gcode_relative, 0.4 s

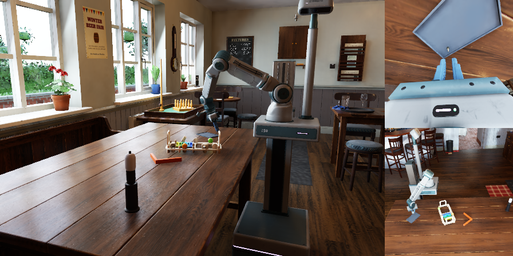R -92 -414 47, -15 31 -94, -90 -43 0, 14. Base. Camera 1813 111 444, -92 -34 -19, -35 94 0

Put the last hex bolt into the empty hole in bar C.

G91 G1 X0.4 Y-2.2 Z-0.8 A1.6 B0.8 C0.0 S14.2
